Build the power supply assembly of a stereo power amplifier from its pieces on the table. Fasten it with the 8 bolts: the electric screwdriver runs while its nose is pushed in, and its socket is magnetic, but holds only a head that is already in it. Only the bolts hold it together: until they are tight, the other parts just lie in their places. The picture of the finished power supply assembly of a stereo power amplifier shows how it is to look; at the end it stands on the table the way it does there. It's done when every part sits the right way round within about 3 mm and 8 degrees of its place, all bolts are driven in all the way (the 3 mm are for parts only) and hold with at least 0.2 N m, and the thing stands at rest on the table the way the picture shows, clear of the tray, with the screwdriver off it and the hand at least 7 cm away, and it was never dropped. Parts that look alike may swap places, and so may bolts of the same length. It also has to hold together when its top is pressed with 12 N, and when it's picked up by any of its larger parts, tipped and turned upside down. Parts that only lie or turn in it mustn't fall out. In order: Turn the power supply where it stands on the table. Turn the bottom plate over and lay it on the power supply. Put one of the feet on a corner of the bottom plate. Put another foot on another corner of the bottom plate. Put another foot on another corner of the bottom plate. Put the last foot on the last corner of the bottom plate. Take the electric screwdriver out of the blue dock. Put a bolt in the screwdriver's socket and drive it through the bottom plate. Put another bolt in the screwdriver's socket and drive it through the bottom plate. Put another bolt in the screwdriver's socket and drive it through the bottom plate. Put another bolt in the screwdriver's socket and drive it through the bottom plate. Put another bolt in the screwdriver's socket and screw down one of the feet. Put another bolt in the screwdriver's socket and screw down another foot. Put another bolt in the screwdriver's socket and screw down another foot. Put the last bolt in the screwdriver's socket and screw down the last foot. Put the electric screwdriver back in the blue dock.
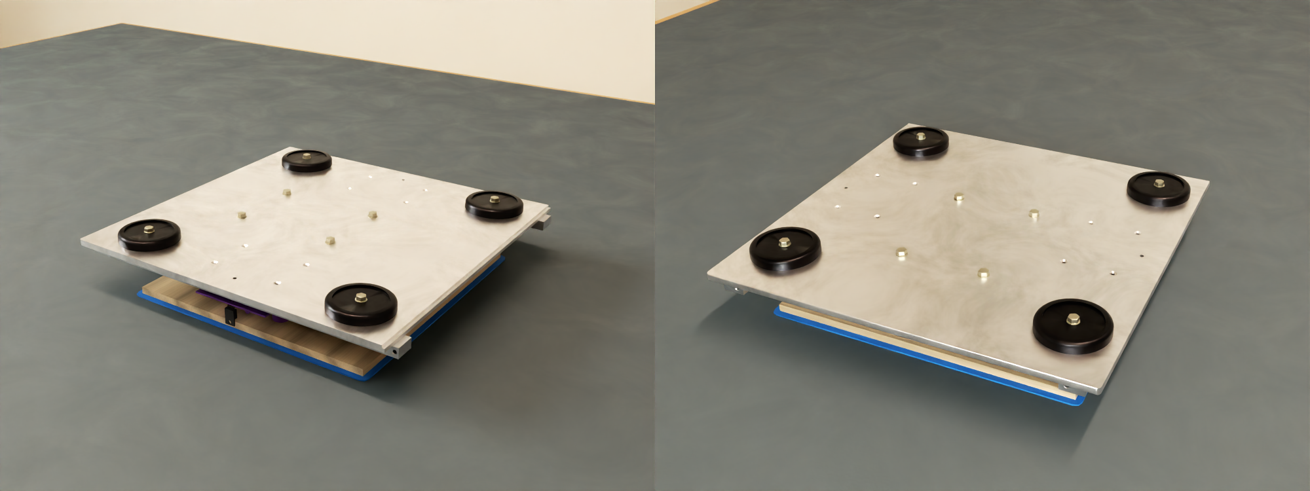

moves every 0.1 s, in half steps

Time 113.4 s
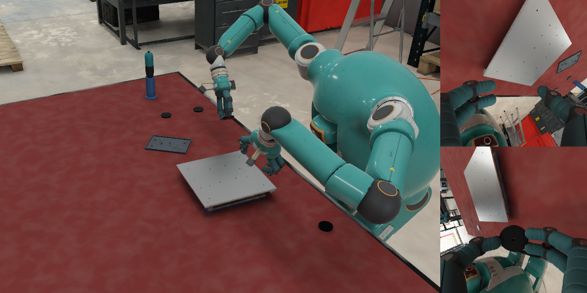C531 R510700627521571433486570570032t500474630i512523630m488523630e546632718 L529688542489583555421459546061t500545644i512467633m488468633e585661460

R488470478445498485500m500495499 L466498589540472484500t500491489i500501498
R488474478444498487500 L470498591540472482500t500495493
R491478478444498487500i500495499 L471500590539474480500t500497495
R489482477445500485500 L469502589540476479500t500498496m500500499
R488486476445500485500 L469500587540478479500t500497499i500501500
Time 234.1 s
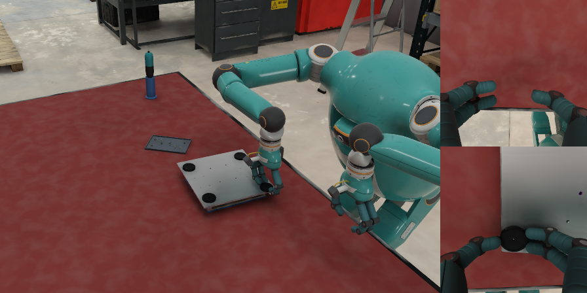C531 R538719552500600500452500588033t500474630i512524631m488524631e507660620 L581693483500600500453500588048t500533630i512469631m488469631e649646453

Rt500502498i500497499m500497499
Rt500505497i500495498m500495498
Rt500506497
Rt500508497i500494498m500494498
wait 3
R500500500e507540502
hold
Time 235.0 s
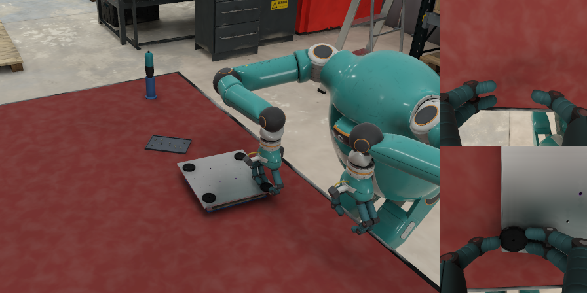C531 R538719552501600500452500588033t500473629i512524630m488524630e507664620 L581693483500600500453500588048t500533630i512469631m488469631e649646453

R500498500
R499494499
R500492500
R500494500
R500496500
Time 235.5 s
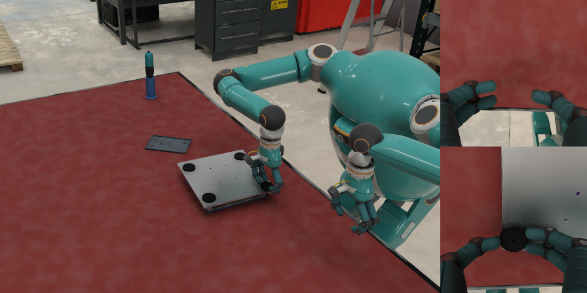C531 R538717552500600500452500588033t500474629i512524630m488524630e508665620 L581693483500600500453500588048t500533630i512469631m488469631e649646453

hold
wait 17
R499500501
R493502510
R487504521
R490504515
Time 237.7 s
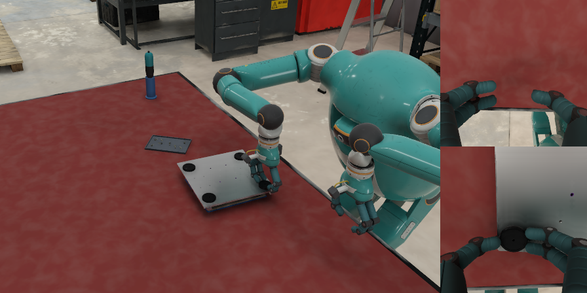C531 R537718554500600500452500588033t500474629i512524630m488524630e507664623 L581693483500600500453500588048t500533630i512469631m488469631e649646453

R497504506
R500504500
R500504500
R500504500
hold
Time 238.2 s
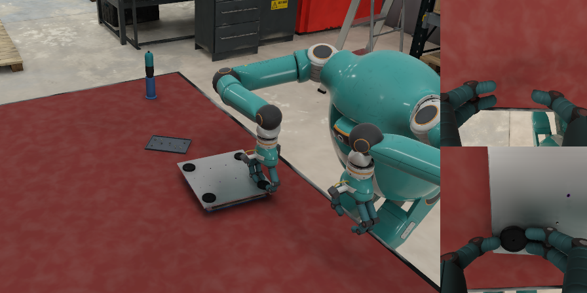C531 R536719555500600500452500588033t500474629i512524630m488524630e507665624 L581693483500600500453500588048t500533630i512469631m488469631e649646453

hold
R500502500
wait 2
Re501512499
Rt500505498i500495499m500495499
Rt500502500i500499500m500499500
Rt500499500i500501500m500501500
Rt500497500i500503500m500503500
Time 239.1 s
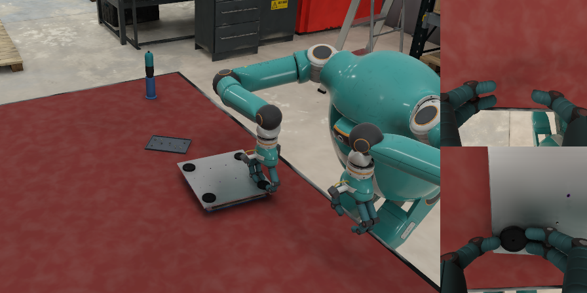C531 R536719555500600500452500588033t500473630i512524630m488524630e507666624 L581693483500600500453500588048t500533630i512469631m488469631e649646453

Rt500496500i500504500m500504500
R500500500t500495500i500506500m500506500
Rt500496500i500508501m500508501
Ri500508501m500507501
Rm500506501
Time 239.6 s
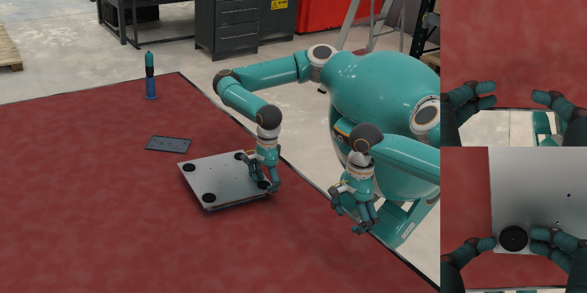C531 R536718555500600500452500588046t500468629i512531630m488531630e507666624 L581693483500600500453500588048t500533630i512469631m488469631e649646453

Ri500505501
Rm500504501
hold
Ri500501501m500502501
hold
Ri500500501m500500501
hold
Ri500499500
Rm500499500
Ri500499500
Ri500499500m500499500
Ri500498500m500498500
hold
hold
Ri500499501
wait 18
R500500500
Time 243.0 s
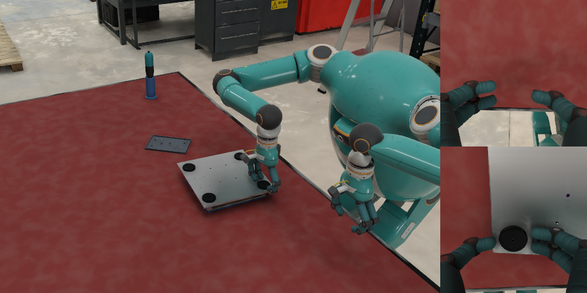C531 R536718555500600500452500588047t500467630i512531631m488531630e507666624 L581693483500600500453500588048t500533630i512469631m488469631e649646453

R500492500
R503484497506502503500
R507478493515504508500
R512480492526506514500i500500499e512454431
R515490489535508517500e520436410
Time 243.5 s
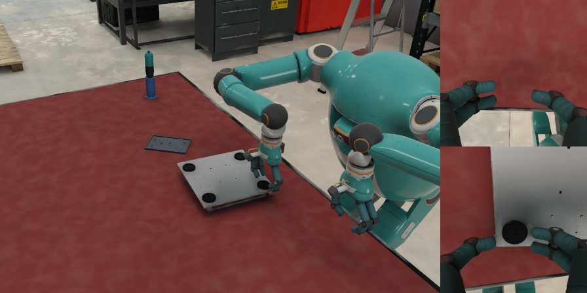C531 R537714554495599511455487588047t500467630i512531631m488531630e508661615 L581693483500600500453500588048t500533630i512469631m488469631e649646453

R515504489535510517500e527446412
R512518495525506512500e525472439
R506520497512502508500
R501520499e506494486
R500514500
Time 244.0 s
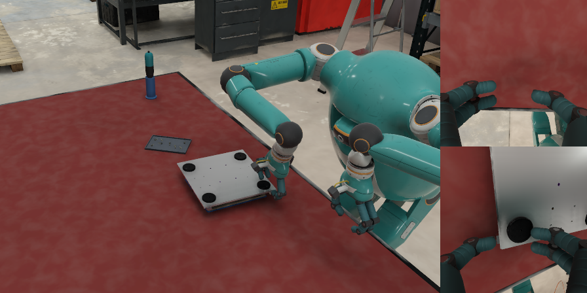C531 R540718553486594531461466586047t500467630i512531630m488531630e513653601 L581693483500600500453500588048t500533630i512469631m488469631e649646453

R500504500500502500500
hold
hold
hold
hold
Re500490500
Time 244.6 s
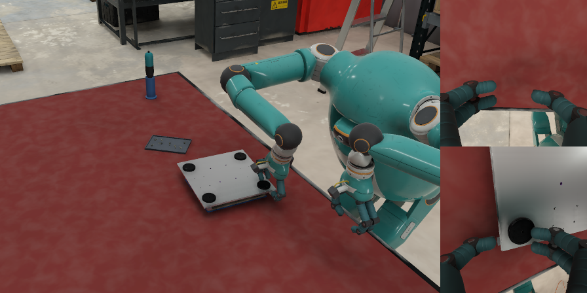C531 R540719553487594531462466586047t500467630i512531630m488531630e513653600 L581693483500600500453500588048t500533630i512469631m488469631e649646453

R499500501
Re500482500
R500500503
R499500501e500484500
R497502503
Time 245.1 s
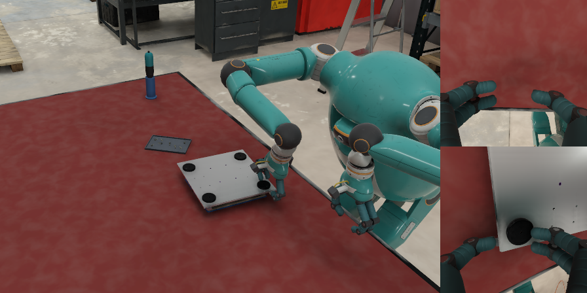C531 R539719553486594531462466586047t500467630i512531630m488531630e513649600 L581693483500600500453500588048t500533630i512469631m488469631e649646453

hold
R500500503
R500500506
Rt500501500
hold
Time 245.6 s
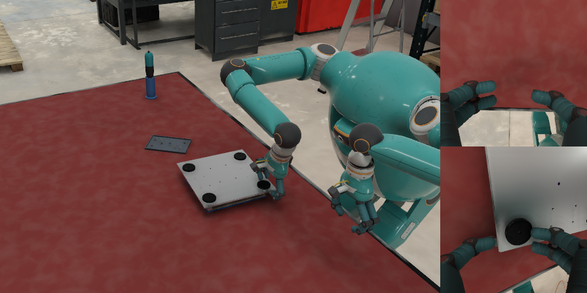C531 R539719554487594531462466586048t500466630i512531630m488531630e513648601 L581693483500600500453500588048t500533630i512469631m488469631e649646453

R498500504
Rt500502500
R497500503
R497500503
hold
R498502504t500502499
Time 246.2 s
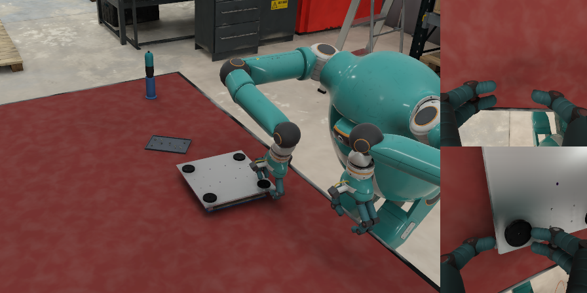C531 R539719555487594531462466586048t500466630i512531630m488531630e513648601 L581693483500600500453500588048t500533630i512469631m488469631e649646453

hold
R497500506
hold
R498500504
Rt500503499
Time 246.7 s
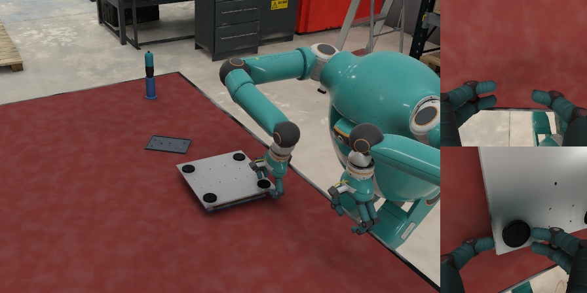C531 R539719556486594531462466586048t500466629i512531630m488531630e512648602 L581693483500600500453500588048t500533630i512469631m488469631e649646453

hold
Rt500504499
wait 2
R500500500t500505499
R502500496
R503492494
R503482494
R502466496t500504499
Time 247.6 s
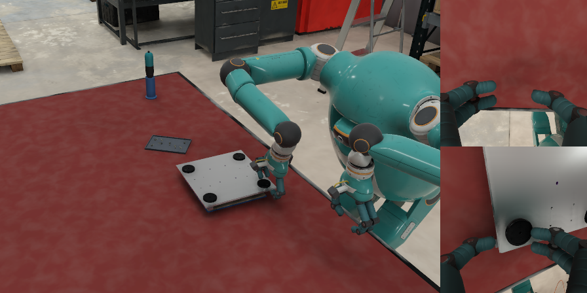C531 R539718555487594531462466586048t500466630i512531630m488531631e513647601 L581693483500600500453500588048t500533630i512469631m488469631e649646453

R499454501t500503499
R499462501t500499500
Rt500497500
R500498497t500497501
hold
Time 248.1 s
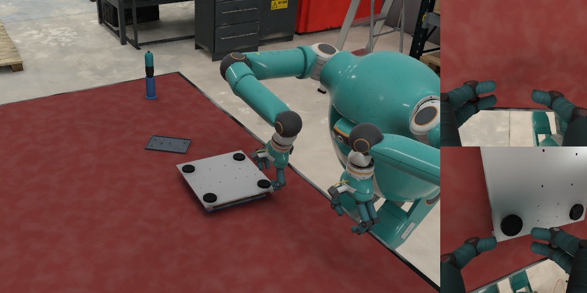C531 R539710554487594531462466586046t500468629i512531630m488531631e513644602 L581693483500600500453500588048t500533630i512469631m488469631e649646453

hold
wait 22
R500494500
R499486499e503480500
R488480492e504466499
R470478482 Le500498500
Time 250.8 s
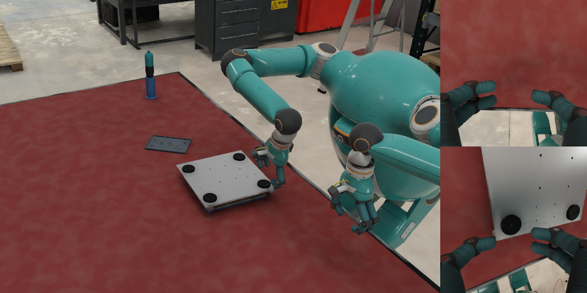C531 R538708554486594531462466586047t500467630i512531630m488531631e513639602 L581693483500600500453500588048t500533630i512469631m488469631e649646453

R449484471
R426490462500498500500
R415508459
R412510453
R411514454
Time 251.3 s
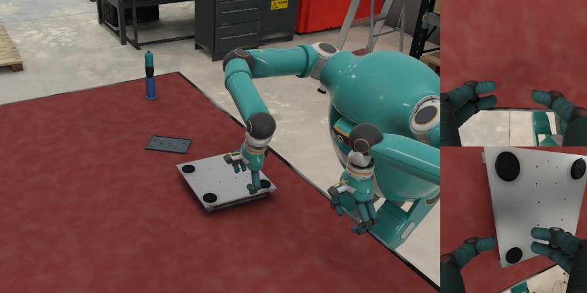C531 R521706545487594532461466586047t500467630i512531630m488531631e515640598 L581693483500600500453500588048t500533630i512469631m488469631e649646453

R411518457
R414522460
R422528463
R443530471
R465532483
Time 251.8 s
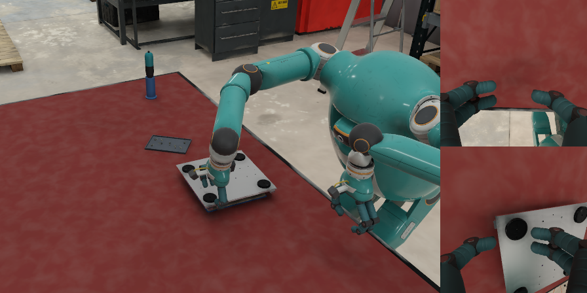C531 R497713533487594532461466586047t500467630i512531630m488531631e522648587 L581693483500600500453500588048t500533630i512469631m488469631e649646453

R485530492
R494522497
R499512499
hold
hold
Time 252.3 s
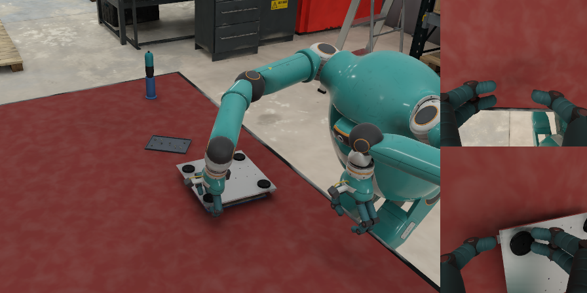C531 R495718532486594531461466586047t500467630i512531630m488531631e523651585 L581693483500600500453500588048t500533630i512469631m488469631e649646453

hold
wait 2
R499500501
hold
R500500503
R500500503
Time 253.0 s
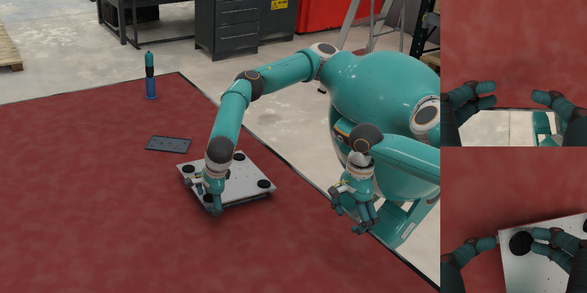C531 R494718533486594531461466586047t500467630i512531630m488531631e523651586 L581693483500600500453500588048t500533630i512469631m488469631e649646453

R498500504
hold
R498500504
hold
R498500504
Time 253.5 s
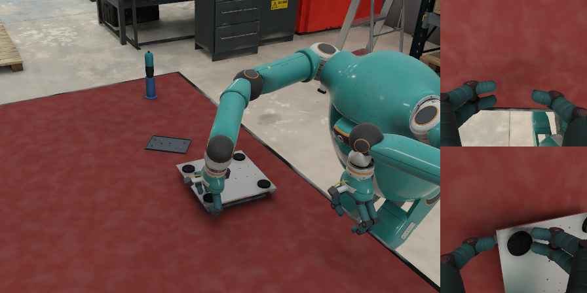C531 R494718533486594531461466586048t500466630i512531630m488531631e522650586 L581693483500600500453500588048t500533630i512469631m488469631e649646453

R498502504t500502499
R498502504
R498500504
R497500506
R497502506t500503499
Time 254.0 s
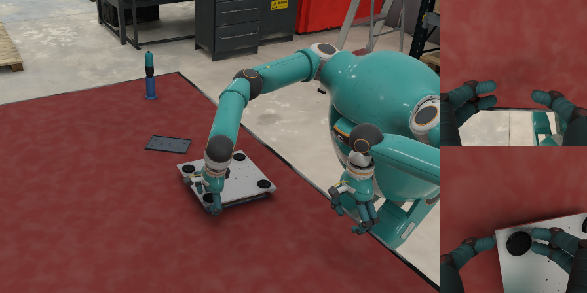C531 R494718534486594531461466586049t500465630i512531630m488531631e522650587 L581693482500600500453500588048t500533630i512469631m488469631e649646453

R497502506t500504499
R500500500t500505499
hold
Rt500505499
hold
Rt500505499
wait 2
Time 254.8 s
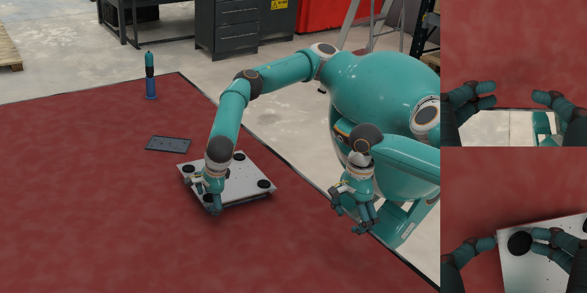C531 R494718533486594531461466586047t500467629i512531630m488531631e522651587 L581693482500600500453500588048t500533630i512469631m488469631e649646453

Rt500505499
R500500500
R502496496
R502486496
R503472497
R503460497t500500501
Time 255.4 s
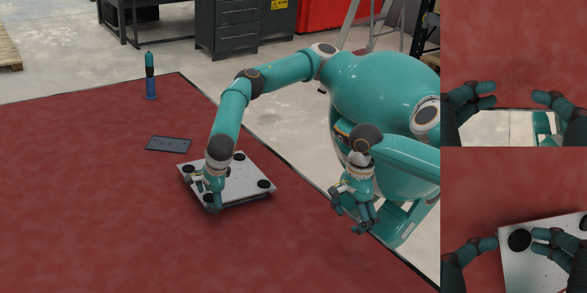C531 R495715533486594531461466586043t500471629i512531630m488531631e523649586 L581693483500600500453500588048t500533630i512469631m488469631e649646453

R500458497t500497501
R499476499
Rt500497500
hold
hold
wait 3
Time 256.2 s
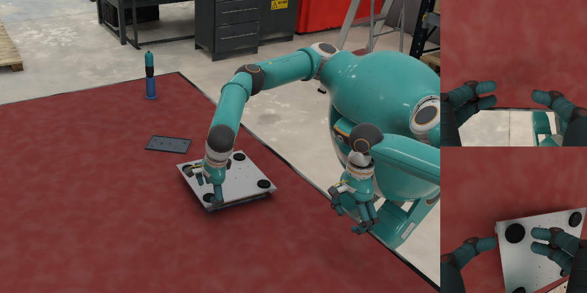C531 R495710532486594531461466586047t500467630i512531630m488531631e523646586 L581693483500600500453500588048t500533630i512469631m488469631e649646453

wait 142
R500496500 L500498500
R501488501 L500494500
R501480510 L503490500
R502474528499500499500
R505470550494500497500 L503500500
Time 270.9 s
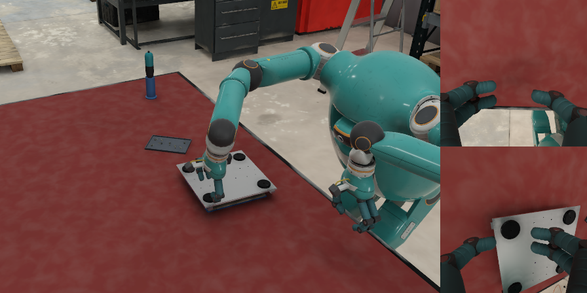C531 R495706535487594531461467586047t500467630i512531630m488531631e520643590 L581692483500600500453500588048t500533630i512469631m488469631e649645453

R506474574493498496500 L503506500500498500500
R507480589493498496500 L503508500
R508484597493498496500 L503506500
R509486598493498496500
R511486597492500494500
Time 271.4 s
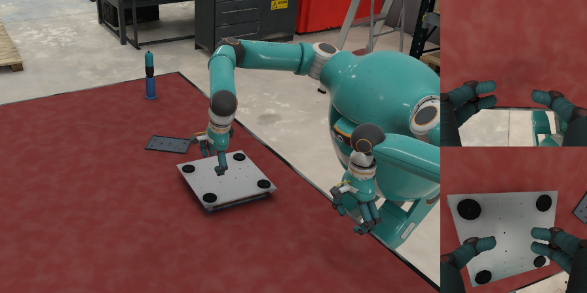C531 R497700559489597523458474587047t500467630i512531630m488531631e508637620 L582693483500600500452500588048t500533630i512469631m488469631e650645453

R509484595493500493500
R508486597493498493500
R508488597492498494500
R509490598493498496500
R511490599493498496500e524484611
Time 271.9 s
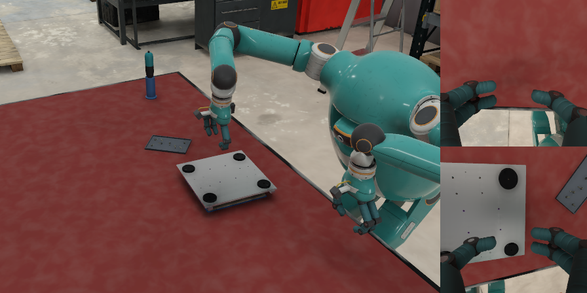C531 R500696583493599516456483588047t500467630i512531630m488531631e508634651 L582693483500600500452500588048t500533630i512469631m488469631e650645453

R511490599493498496500
R509492601493500496500
R509496601493500493500
R508494599492498494500
R506494598493498496500
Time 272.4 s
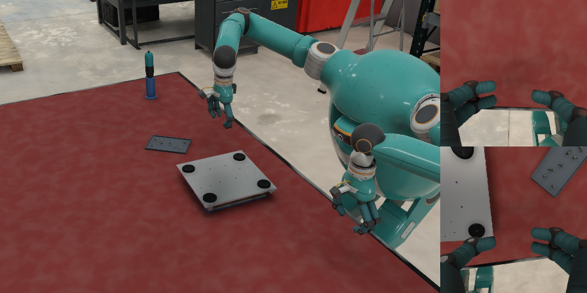C531 R503694613497600507454493589047t500467630i512531630m488531631e521631682 L582693483500600500452500588048t500533630i512469631m488469631e650644454

R508496594493498496500
R510498589493498496500
R510496578494498497500e573496561
R506498557494498497500
R503498533
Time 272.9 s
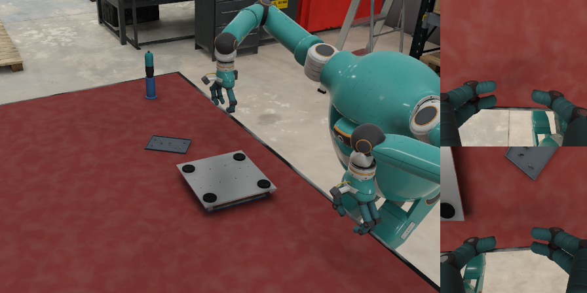C531 R506693635500600500452500588047t500467630i512531630m488531631e541628701 L582693483500600500452500588048t500533630i512469631m488469631e650645453

R500498514
hold
hold
hold
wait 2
B501498499
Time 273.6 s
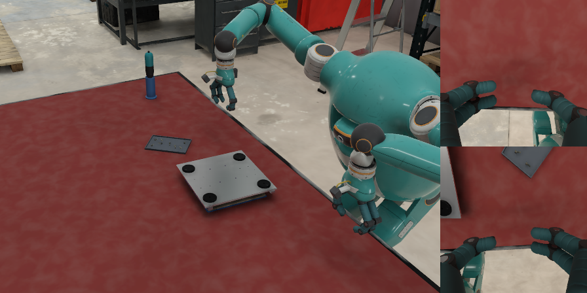C531 R506693637500600500452500588047t500467630i512531630m488531631e543628702 L582693483500600500452500588048t500533630i512469631m488469631e650645453

B501495498
B501492496
B502489495
B503487494
B503485494
